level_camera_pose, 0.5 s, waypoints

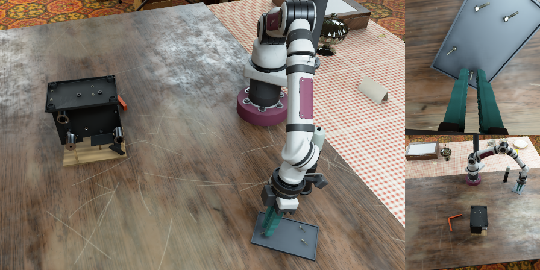R 161 768 547, -14 99 -1, 16 1 -99, 12. Camera 795, 1 66 75, 100 -1 0
R540692387486599499516501401012

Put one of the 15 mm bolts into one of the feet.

R541695387486599499514501401012
